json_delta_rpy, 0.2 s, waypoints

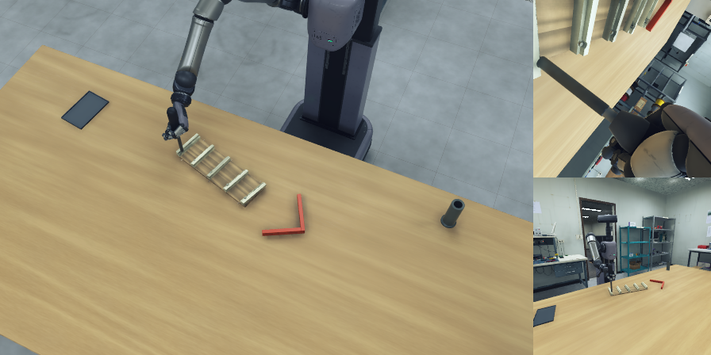R 678 -299 133, 84 -38 -38, 39 92 -7, 0, tips 12 40 100, 19 37 103, 4 31 98, -9 34 66. Base. Camera 1461 460 1552, -47 -24 -85, -44 90 -1

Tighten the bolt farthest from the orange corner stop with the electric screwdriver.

{"arm": {"position": {"x": 0.3, "y": -0.9, "z": -4.2}, "rotation": {"roll": -0.1, "pitch": 0.0, "yaw": -0.1}, "thumb": {"thumb_x": 0.2, "thumb_y": 16.7, "thumb_z": -8.0}, "index": {"index_x": -6.8, "index_y": -16.5, "index_z": -9.8}, "middle": {"middle_x": -0.8, "middle_y": -2.9, "middle_z": -1.8}, "ring": {"ring_x": 0.3, "ring_y": 0.3, "ring_z": -10.3}}, "base": {"forward": 0.2, "left": 0.0, "turn_left": 0.0}}
